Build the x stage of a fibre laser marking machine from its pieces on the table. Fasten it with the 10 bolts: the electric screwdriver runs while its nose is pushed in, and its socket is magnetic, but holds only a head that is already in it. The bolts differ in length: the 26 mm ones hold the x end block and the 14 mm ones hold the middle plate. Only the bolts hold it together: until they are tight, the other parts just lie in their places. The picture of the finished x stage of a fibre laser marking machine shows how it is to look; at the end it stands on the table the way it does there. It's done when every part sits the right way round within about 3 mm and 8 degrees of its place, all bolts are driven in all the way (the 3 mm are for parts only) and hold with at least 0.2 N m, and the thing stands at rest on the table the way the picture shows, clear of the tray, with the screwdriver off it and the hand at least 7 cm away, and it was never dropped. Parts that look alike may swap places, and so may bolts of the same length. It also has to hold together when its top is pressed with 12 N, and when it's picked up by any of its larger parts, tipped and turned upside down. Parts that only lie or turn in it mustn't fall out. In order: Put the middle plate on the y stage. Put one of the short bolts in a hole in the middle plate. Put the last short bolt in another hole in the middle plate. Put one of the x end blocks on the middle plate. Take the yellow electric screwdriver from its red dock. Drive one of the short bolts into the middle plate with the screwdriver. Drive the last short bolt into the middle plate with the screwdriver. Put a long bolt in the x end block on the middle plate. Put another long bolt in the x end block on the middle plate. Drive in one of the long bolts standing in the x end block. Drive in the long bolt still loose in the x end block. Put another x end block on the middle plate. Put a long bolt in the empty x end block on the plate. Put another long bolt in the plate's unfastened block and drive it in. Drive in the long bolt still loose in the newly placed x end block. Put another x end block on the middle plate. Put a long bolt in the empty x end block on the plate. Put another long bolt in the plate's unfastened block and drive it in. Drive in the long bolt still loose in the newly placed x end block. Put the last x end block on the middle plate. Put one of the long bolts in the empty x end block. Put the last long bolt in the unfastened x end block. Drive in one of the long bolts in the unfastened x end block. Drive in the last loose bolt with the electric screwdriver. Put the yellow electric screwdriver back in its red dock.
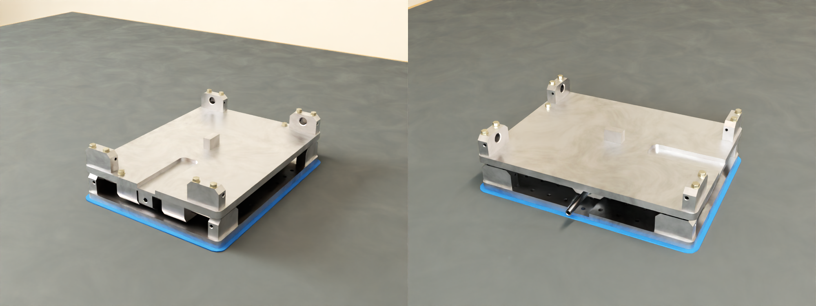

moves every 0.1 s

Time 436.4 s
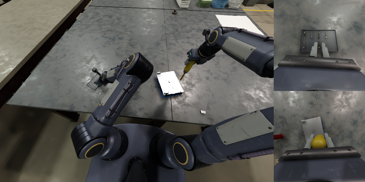C559 R579609362497592539600501504034e578533264 L422667373441571540557501582013e501571316

hold
hold
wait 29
L500500499
L500503499
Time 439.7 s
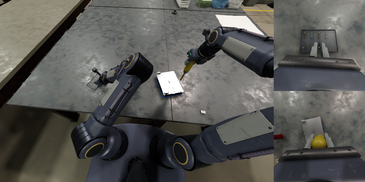C559 R579609362497592539600501504034e578533264 L422668373442571540557501582013e501571316

L500505499
L499505499
L499504499
L499503499
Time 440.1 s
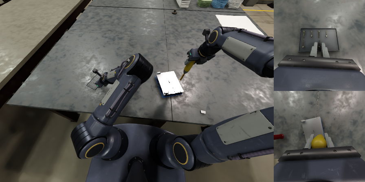C559 R579609362497592539600501504034e578533264 L422670373442571540557501582013e501573317

L500502499
hold
hold
L499500500500500500487
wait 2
